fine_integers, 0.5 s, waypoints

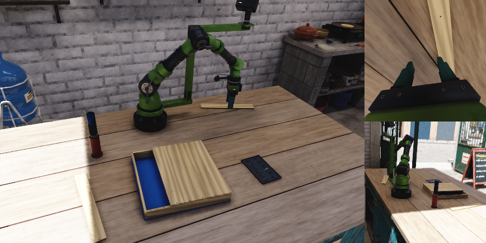R 38 439 63, 0 0 -100, -91 42 0, 60. Camera 1088 -319 751, -76 35 -55, 39 92 5
3826,43888,6255,16899,-26445,43,5956

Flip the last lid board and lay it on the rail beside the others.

-1817,46468,4655,18113,-25705,48,5956
